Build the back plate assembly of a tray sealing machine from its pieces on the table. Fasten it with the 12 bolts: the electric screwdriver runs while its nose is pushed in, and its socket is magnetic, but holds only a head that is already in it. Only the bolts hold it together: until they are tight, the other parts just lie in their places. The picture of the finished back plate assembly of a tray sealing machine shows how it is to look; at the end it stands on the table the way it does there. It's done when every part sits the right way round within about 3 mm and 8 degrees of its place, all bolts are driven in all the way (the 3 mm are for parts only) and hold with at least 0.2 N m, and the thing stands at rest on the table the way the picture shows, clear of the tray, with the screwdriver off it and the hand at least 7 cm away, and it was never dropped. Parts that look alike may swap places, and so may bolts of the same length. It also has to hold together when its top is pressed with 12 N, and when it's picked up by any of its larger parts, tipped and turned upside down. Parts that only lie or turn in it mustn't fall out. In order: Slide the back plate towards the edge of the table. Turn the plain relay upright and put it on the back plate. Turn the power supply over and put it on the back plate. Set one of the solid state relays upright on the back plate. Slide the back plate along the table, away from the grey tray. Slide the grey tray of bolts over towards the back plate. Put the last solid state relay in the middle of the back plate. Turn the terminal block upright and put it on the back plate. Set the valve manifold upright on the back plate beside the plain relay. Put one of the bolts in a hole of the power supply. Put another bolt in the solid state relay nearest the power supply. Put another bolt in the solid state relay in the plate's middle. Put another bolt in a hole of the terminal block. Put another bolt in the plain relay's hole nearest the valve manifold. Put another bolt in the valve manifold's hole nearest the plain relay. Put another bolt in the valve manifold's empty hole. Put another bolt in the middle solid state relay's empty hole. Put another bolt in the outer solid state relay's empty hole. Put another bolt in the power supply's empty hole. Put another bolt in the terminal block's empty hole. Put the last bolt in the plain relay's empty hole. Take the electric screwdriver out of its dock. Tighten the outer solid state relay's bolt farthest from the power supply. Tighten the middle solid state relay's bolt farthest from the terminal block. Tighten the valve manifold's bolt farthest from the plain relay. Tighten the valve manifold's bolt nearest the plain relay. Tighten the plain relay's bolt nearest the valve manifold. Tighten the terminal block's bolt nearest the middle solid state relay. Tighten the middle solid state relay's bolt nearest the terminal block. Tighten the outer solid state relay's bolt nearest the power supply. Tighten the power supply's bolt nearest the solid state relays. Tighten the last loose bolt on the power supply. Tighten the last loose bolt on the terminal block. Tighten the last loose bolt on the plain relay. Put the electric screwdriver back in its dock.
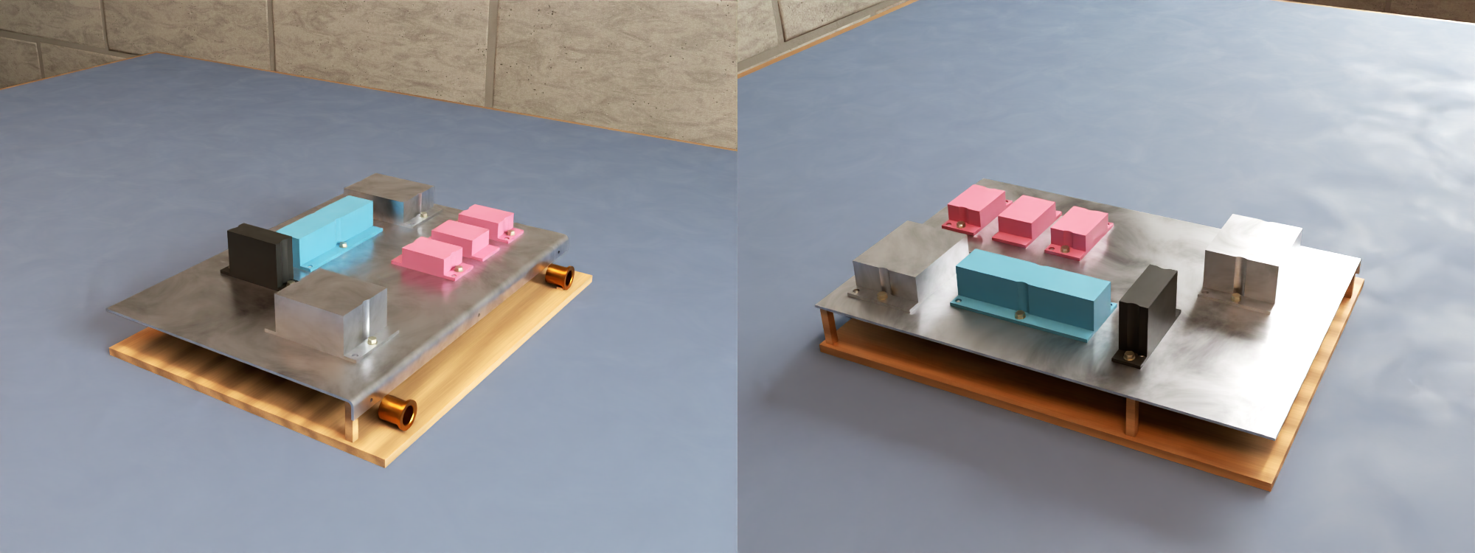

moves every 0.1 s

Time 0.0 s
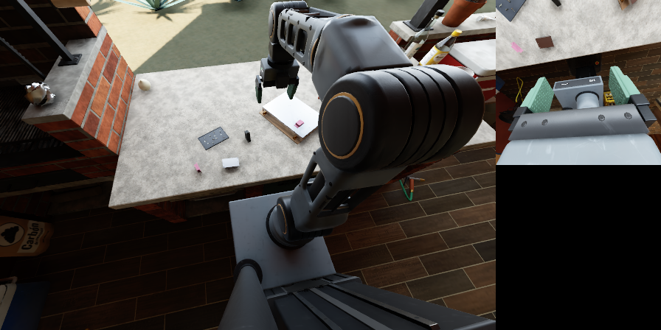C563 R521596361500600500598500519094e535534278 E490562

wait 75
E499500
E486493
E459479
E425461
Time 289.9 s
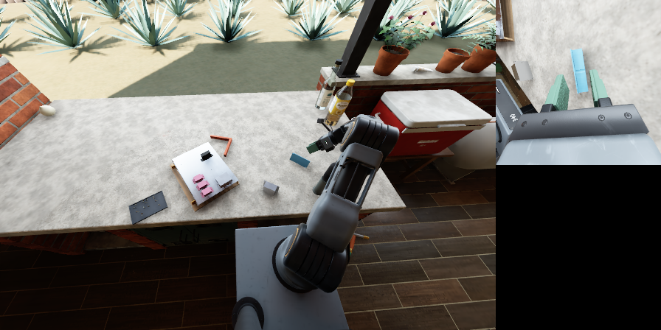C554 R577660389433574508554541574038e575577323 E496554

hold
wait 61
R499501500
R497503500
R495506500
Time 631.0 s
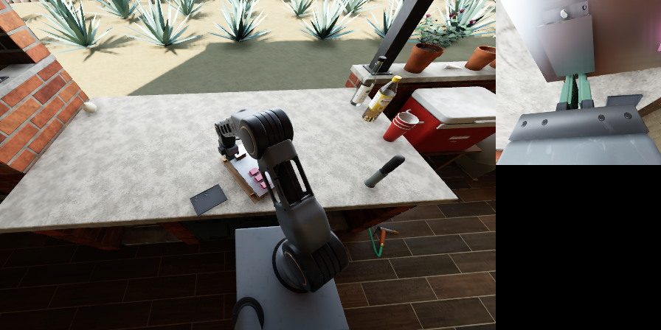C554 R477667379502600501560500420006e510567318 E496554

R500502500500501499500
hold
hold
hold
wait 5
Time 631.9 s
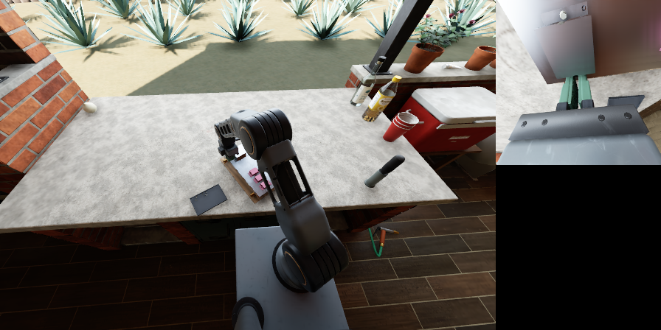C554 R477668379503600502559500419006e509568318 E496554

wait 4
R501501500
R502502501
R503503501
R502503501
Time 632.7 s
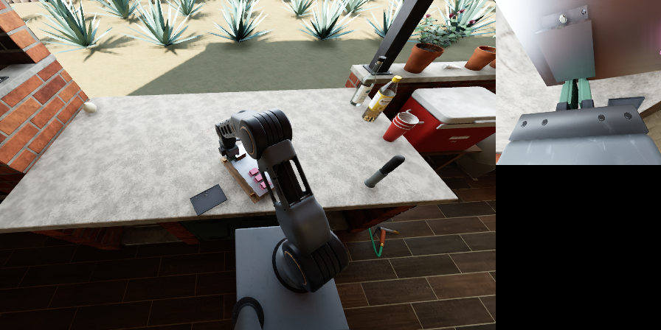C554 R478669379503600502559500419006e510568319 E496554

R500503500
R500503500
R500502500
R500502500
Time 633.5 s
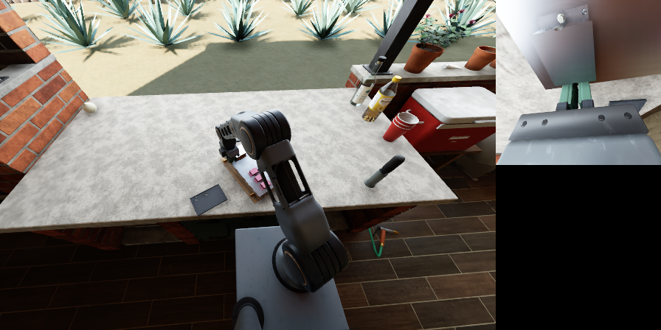C554 R478670379503600502559500419006e509569319 E496554

hold
hold
hold
hold
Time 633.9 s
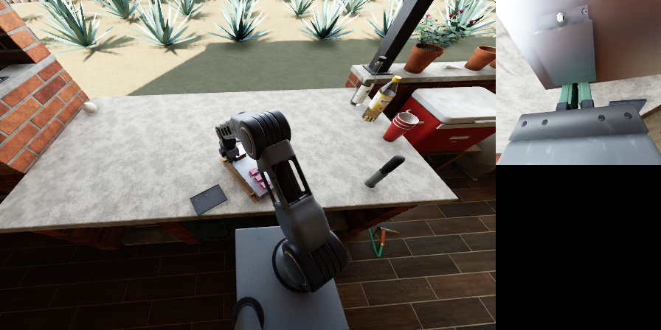C554 R478670379503600502559500419006e509569319 E496554

hold
hold
hold
hold
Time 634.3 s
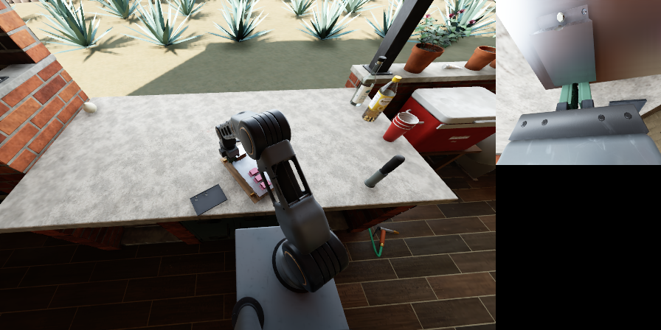C554 R478670379503600502559500419006e509569319 E496554

R500500500500500500515
R501500500500500500505
hold
hold
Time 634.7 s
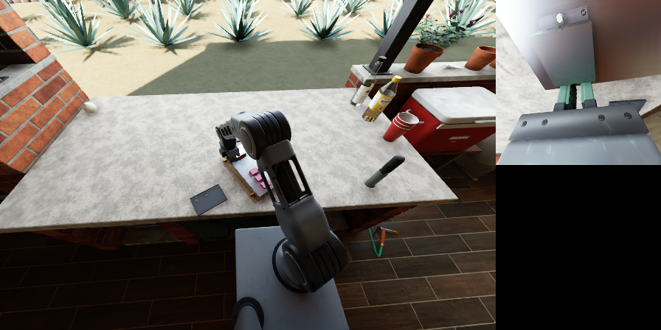C554 R478671379503600502559500419011e509569319 E496554

hold
R499499500
R499497500500500500515
R499494500
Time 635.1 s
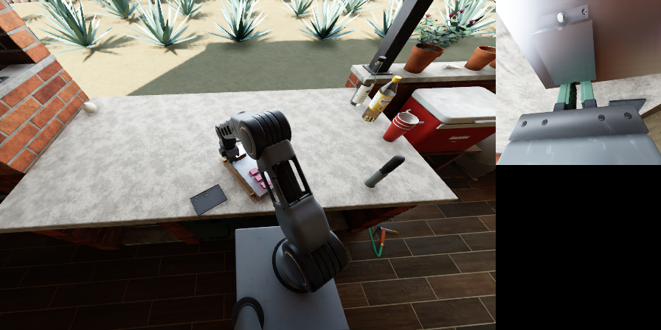C554 R478670379503600502559500419011e509569319 E496554

R499492499
R499493499
R500495500
R500497500
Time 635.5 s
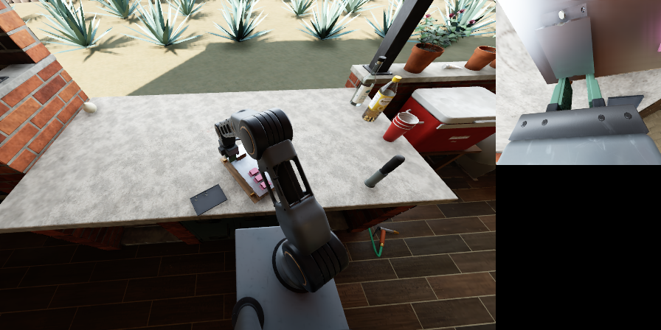C554 R478667379503600502559500419026e510567318 E496554

hold
hold
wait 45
R500499500
R500497499500499500500
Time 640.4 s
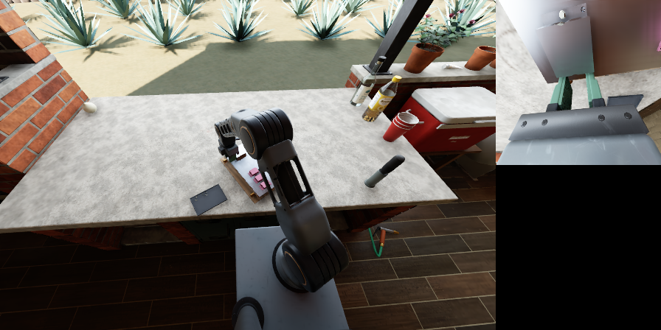C554 R478667379503600502559500419026e510567318 E496554

R497494494500495501500
R493493487499491501508
R488495478498484502500
R484498470497478503500
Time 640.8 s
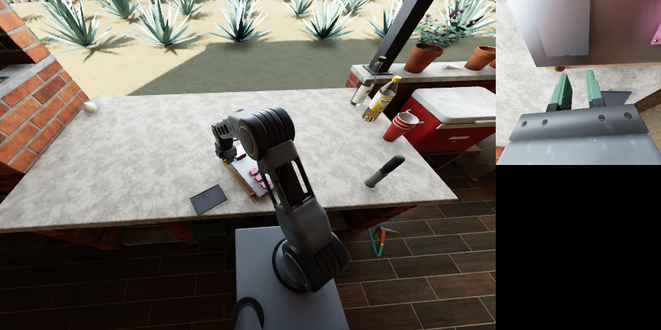C554 R474664371500600500573500432026e509564315 E496554

R482499465496474503500
R480501461495471503500
R480503461495470503500
R480505462494471502500
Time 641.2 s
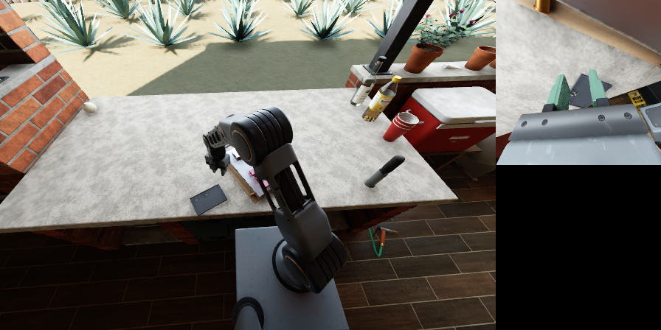C554 R467665357497600494593500464034e506560308 E496554

R480507463494472501500
R481510463494472501500
R482512464494472500500
R482513467495472500500
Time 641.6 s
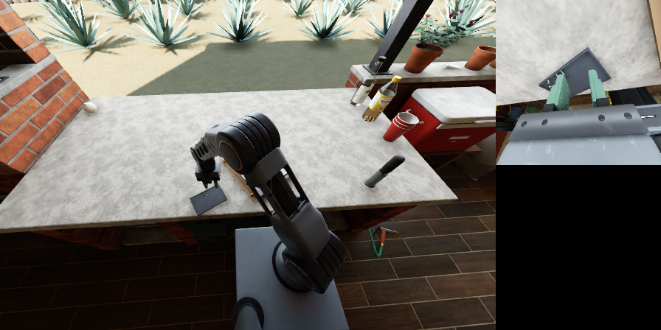C554 R457670339502599484599500512034e500561304 E496554

R484512472495476500500
R488512477496482499500
R492510485498488499500
R496508492499493500500
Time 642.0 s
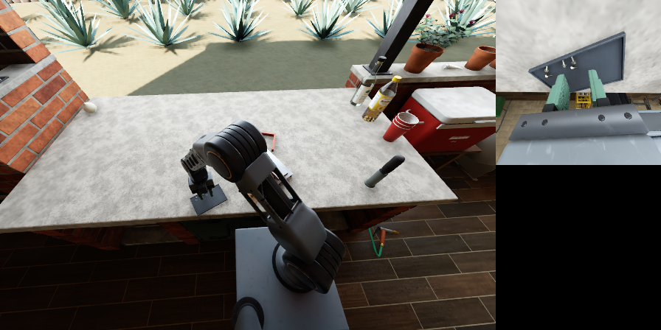C554 R453674331508598481594500535034e494564302 E496554

hold
R500501500
hold
hold
R500500500
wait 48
R500500500500500500483
R500501500500498500500
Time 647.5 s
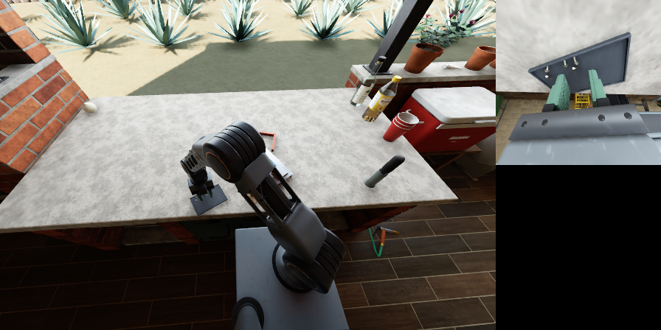C554 R453675330507598481593500537034e494565302 E496554

R501503500500496500500
R501503500500495500500
R500503500500495500500
R500504500
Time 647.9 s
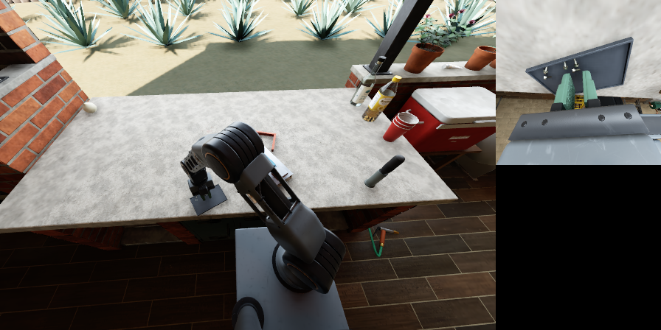C554 R453676330509598481590500543017e493566302 E496554

R500504500
R500503500
R500503500
R500503500
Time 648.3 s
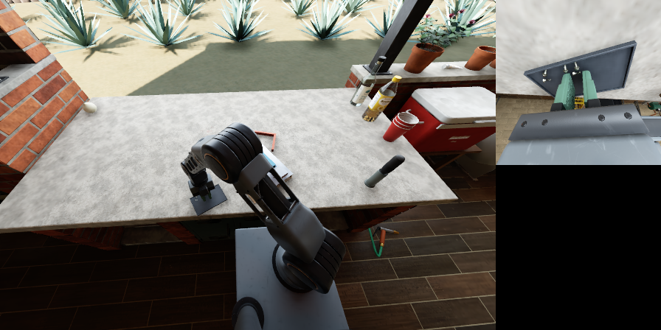C554 R453678330509598481590500543017e492567303 E496554

R500503500
R500502500
R500502500
hold
R500500500
hold
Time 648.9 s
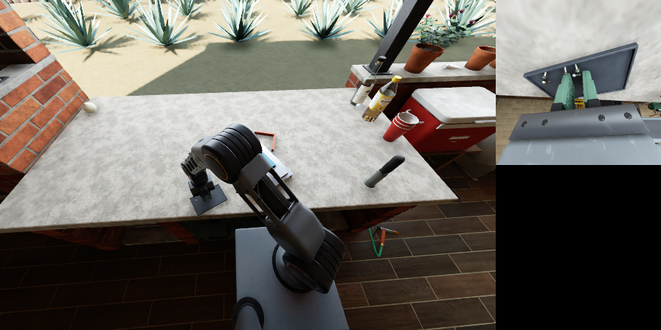C554 R453679330509598481590500543017e492567303 E496554

hold
hold
hold
hold
R500500500500500500483
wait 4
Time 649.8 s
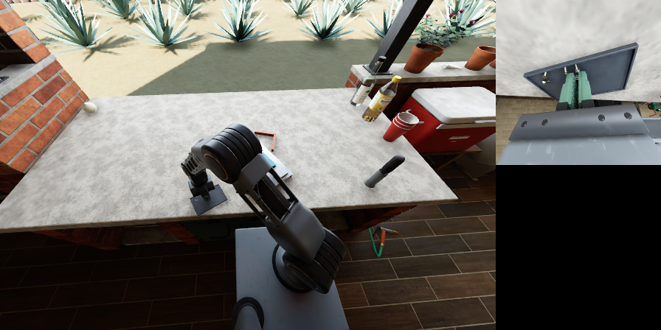C554 R453679330509598481590500543006e492567303 E496554

hold
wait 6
R501500500499500500514
R501500500499500500511
R500500500500500500500
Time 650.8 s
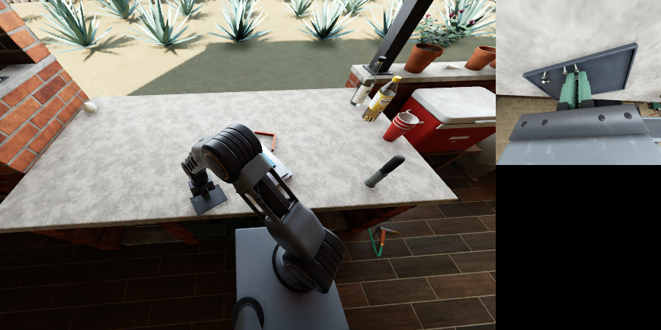C554 R453679330509598481590500543006e492567303 E496554

hold
hold
hold
R500499500500500500517
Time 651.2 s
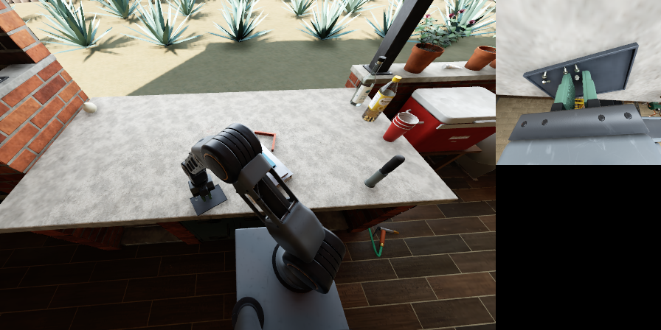C554 R453679330509598481590500544017e492567303 E496554

R500498500
R500497500
R500495500
R500493500
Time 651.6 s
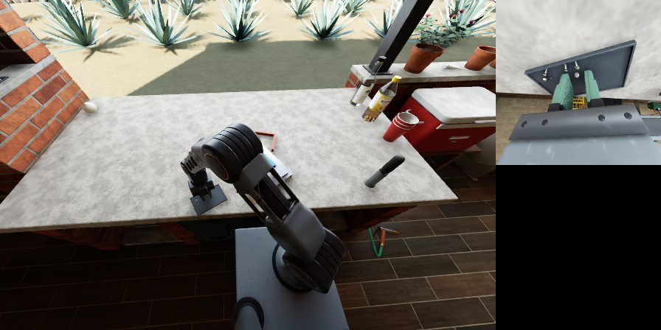C554 R453677330509598481590500543027e492566303 E496554

R500493500
R500495500
R500497500
hold
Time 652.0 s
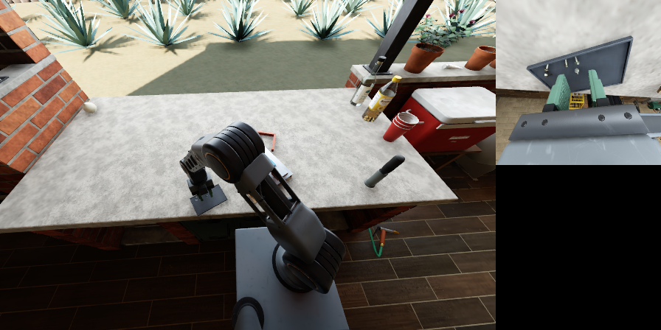C554 R453675330509598481590500543034e493565302 E496554

hold
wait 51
R501497500
R501494500497500498500
R500492499492501496500
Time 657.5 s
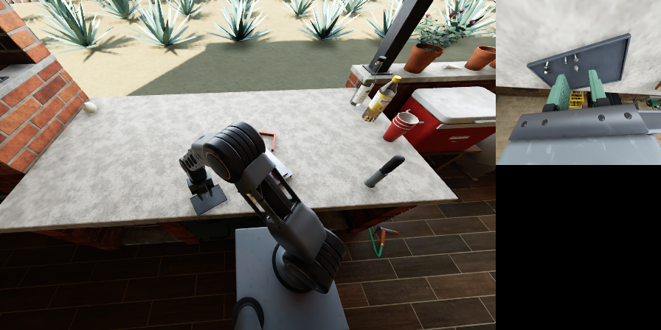C554 R453673330511597478590500543034e493565302 E496554

R500492499485502493500
R500492499477504490500
R500494499471505488500
R500497499468505487500
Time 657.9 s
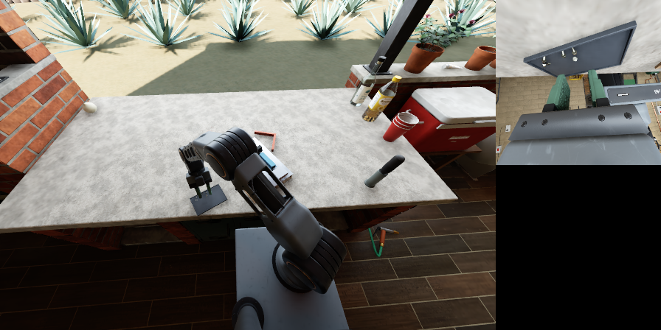C554 R453670329523580445593500538034e490575310 E496554

R500499500468504488500
R500502500473504490500
R500505500480503493500
R501505499488502496500
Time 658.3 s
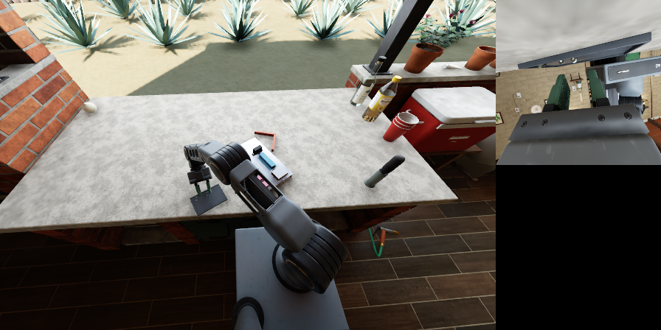C554 R453671329528552420594500533034e487596318 E496554

R500505499494501498500
hold
R500501500
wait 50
R500500500500500500478
hold
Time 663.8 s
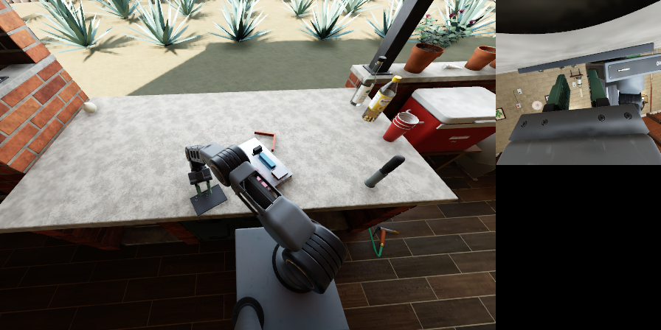C554 R452672329528550418595500533034e487600319 E496554

R500502500
R500503500
R501503500
R501503499
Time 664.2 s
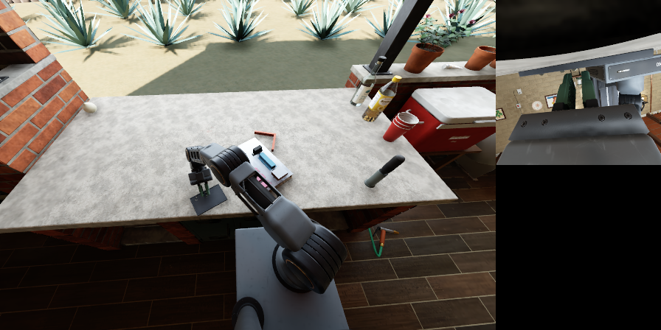C554 R453673329528550418595500533012e487601319 E496554

R500504499
R500504500
R500503500
R500503500
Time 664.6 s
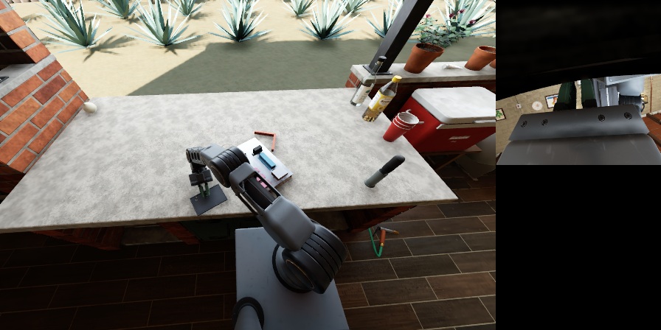C554 R453675329528550418595500533012e487602319 E496554

R500503500
hold
R500502500
R500502500
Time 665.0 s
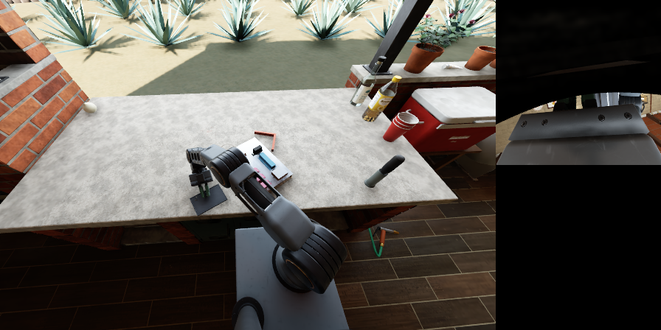C554 R452676329528550418595500533012e486603320 E496554

R500500500
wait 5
R501500500500500500488
hold
hold
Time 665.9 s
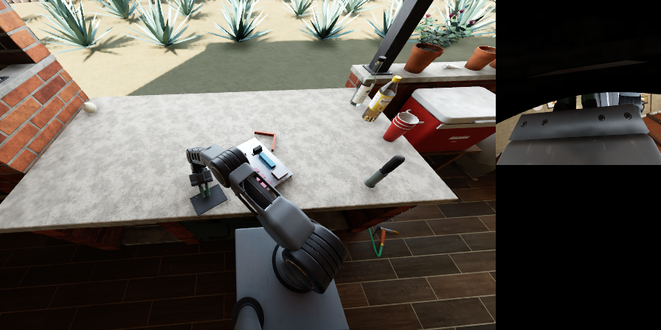C554 R453676329528550418595500533012e487603320 E496554

R500499500
hold
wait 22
R500499500
R501497500
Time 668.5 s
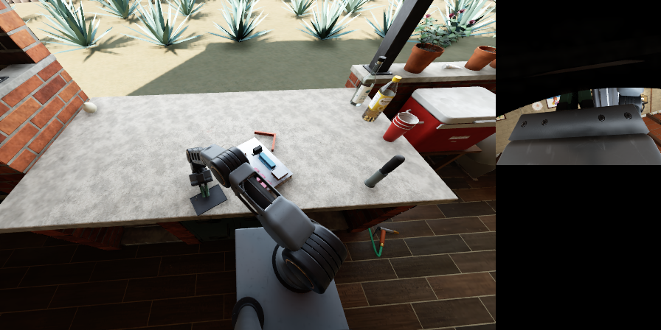C554 R453675329528550418595500533006e487603320 E496554

R504493502502503501500
R508491504505506502500
R514490506509510502500
R520490508512514502500
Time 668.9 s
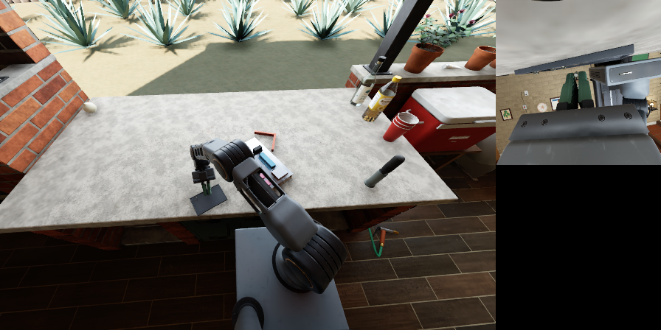C554 R456672331520556420597500524006e491593320 E496554

R525489511516518502500
R528489514519521501500
R530489515520524500500
R532490515521525498500
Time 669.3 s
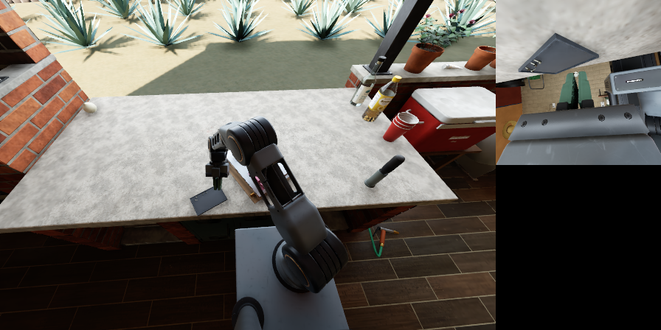C554 R468668336495576435600500492006e504571318 E496554

R534492516522525495500
R534495517522526493500
R534498519522526491500
R533499519521527488500
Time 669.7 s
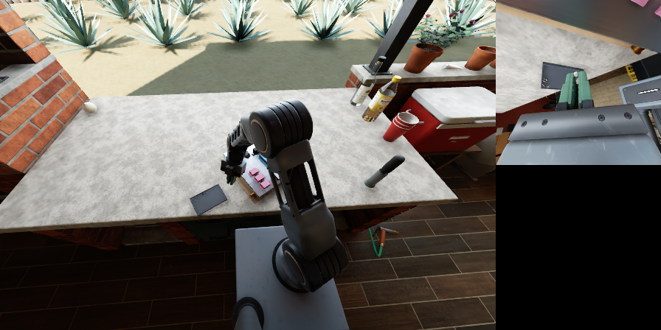C554 R483665344484593468589500454006e516556309 E496554

R532500519519526487500
R530501519517525486500
R524503516513520487500
R518505512509515490500
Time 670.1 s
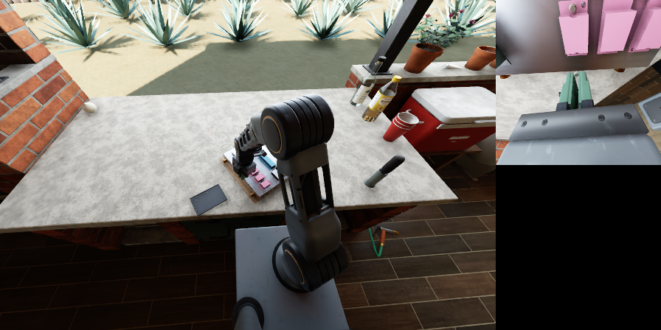C554 R495666352496600496567500426006e521551305 E496554

R511505508505510493500
R506504504502505496500
R502503501
hold
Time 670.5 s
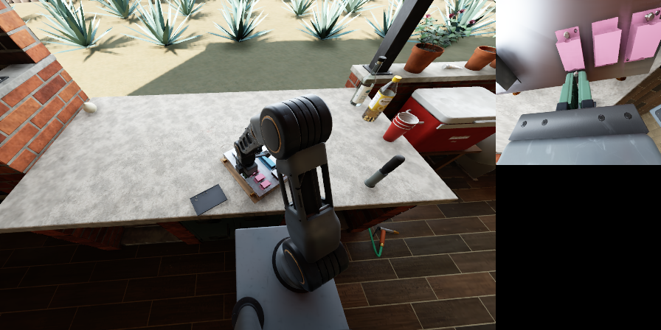C554 R499668354502600501559500419006e520551305 E496554

hold
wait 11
R501501501
R502502502
R502503502
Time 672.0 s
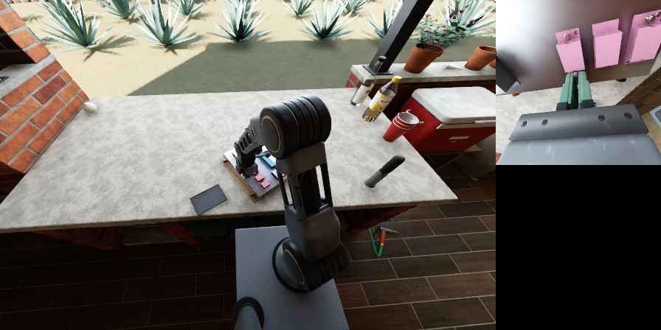C554 R499668354503600501560499420006e520552306 E496554

R501503501
R500503500
R500503500
R500502500
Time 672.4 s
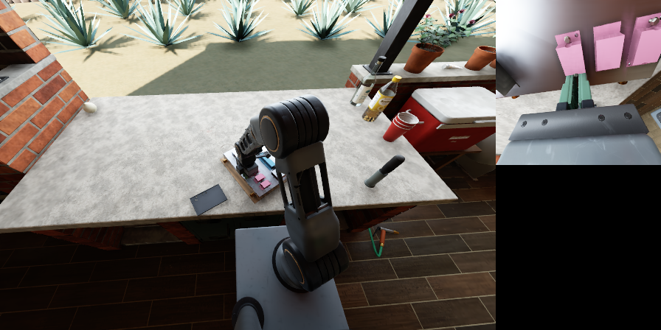C554 R499670354503600501559499420006e520553307 E496554

R500502500
R500502500
R500502500
R500502500
